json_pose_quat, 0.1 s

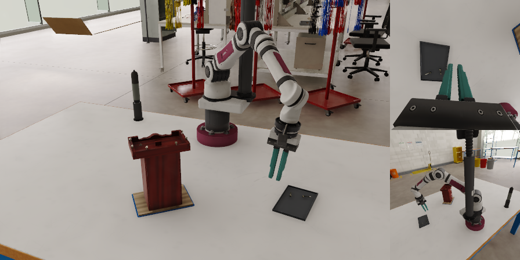R 363 312 97, 2 -13 -99, -5 -99 13, 11. Camera 1274 463 649, -83 -37 -41, -40 92 -2
{"arm": {"position": [0.363, 0.312, 0.097], "rotation": [0.064, 0.998, -0.026, 0.012], "gripper": 0.011}}

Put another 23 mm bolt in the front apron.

{"arm": {"position": [0.335, 0.343, 0.067], "rotation": [0.020, 0.999, 0.024, -0.039]}}
